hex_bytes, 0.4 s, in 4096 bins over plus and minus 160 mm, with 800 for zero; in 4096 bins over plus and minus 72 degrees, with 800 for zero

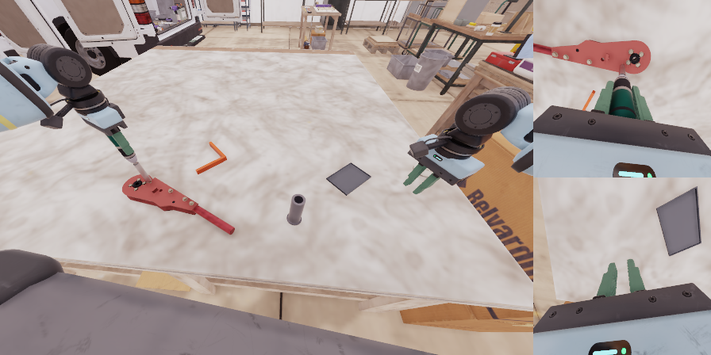R 388 367 290, -1 100 0, -37 0 93, 19. L -412 331 401, 0 100 -1, -86 0 52, 30. Base. Head 10 49. Camera 519, 0 76 66, 100 0 0

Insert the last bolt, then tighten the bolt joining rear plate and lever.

800800800800800800D2C8037FF81D800800800FFF800800800800800
